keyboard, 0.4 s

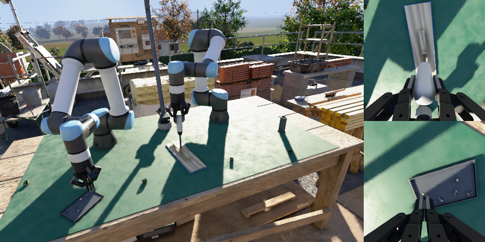R -427 605 670, 0 100 0, -70 0 -71, 2. L -39 456 999, 0 100 -1, -94 0 -35, 32. Camera 676, -2 43 90, 100 5 0

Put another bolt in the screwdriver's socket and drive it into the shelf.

R> d45 w26 k4 q5 l4 x2 L> f5 x10
